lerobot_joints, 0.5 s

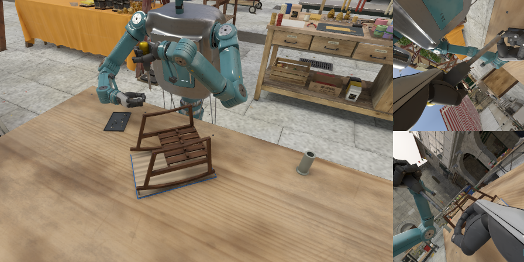R joints 51 29 -54 89 138 -45 0, 460 35 174, -60 80 4, 80 60 5, 0, tips 18 42 106, 19 52 107, 7 45 65. L joints 66 29 -27 108 110 -63 -119, 508 20 374, 59 -80 -9, 80 59 4, 0, tips 36 -63 103, 20 -35 70, 5 -35 70. Torso joints 218. Base. Camera 1086 590 678, -68 -34 -65, -46 89 1
{"right_j1.pos": 50.9, "right_j2.pos": 28.5, "right_j3.pos": -54.1, "right_j4.pos": 89.2, "right_j5.pos": 138.0, "right_j6.pos": -44.7, "right_j7.pos": 0.4, "right_grip.pos": 0, "right_thumb_x.pos": 18.1, "right_thumb_y.pos": 41.6, "right_thumb_z.pos": 105.5, "right_index_x.pos": 19.4, "right_index_y.pos": 52.1, "right_index_z.pos": 106.6, "right_middle_x.pos": 6.7, "right_middle_y.pos": 44.6, "right_middle_z.pos": 65.4, "left_j1.pos": 65.9, "left_j2.pos": 28.6, "left_j3.pos": -26.7, "left_j4.pos": 108.5, "left_j5.pos": 110.1, "left_j6.pos": -63.3, "left_j7.pos": -118.8, "left_grip.pos": 0, "left_thumb_x.pos": 35.7, "left_thumb_y.pos": -62.7, "left_thumb_z.pos": 103.1, "left_index_x.pos": 19.8, "left_index_y.pos": -35.5, "left_index_z.pos": 70.5, "left_middle_x.pos": 5.5, "left_middle_y.pos": -34.7, "left_middle_z.pos": 69.5, "t1.pos": 217.8, "forward.pos": 0.0, "left.pos": 0.0, "turn_left.pos": 0.0}

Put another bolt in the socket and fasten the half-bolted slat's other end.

{"right_j1.pos": 72.6, "right_j2.pos": 33.2, "right_j3.pos": -65.4, "right_j4.pos": 87.2, "right_j5.pos": 117.1, "right_j6.pos": -63.6, "right_j7.pos": -7.3, "right_grip.pos": 0, "right_thumb_x.pos": 17.9, "right_thumb_y.pos": 36.5, "right_thumb_z.pos": 106.7, "right_index_x.pos": 18.3, "right_index_y.pos": 57.4, "right_index_z.pos": 108.2, "right_middle_x.pos": 5.7, "right_middle_y.pos": 43.5, "right_middle_z.pos": 74.4, "left_j1.pos": 69.0, "left_j2.pos": 33.9, "left_j3.pos": -22.8, "left_j4.pos": 101.5, "left_j5.pos": 105.2, "left_j6.pos": -61.6, "left_j7.pos": -116.7, "left_grip.pos": 0, "left_thumb_x.pos": 34.4, "left_thumb_y.pos": -64.5, "left_thumb_z.pos": 102.5, "left_index_x.pos": 20.8, "left_index_y.pos": -46.5, "left_index_z.pos": 55.5, "left_middle_x.pos": 5.8, "left_middle_y.pos": -46.7, "left_middle_z.pos": 57.5, "t1.pos": 217.2, "forward.pos": 0.0, "left.pos": 0.0, "turn_left.pos": 0.0}
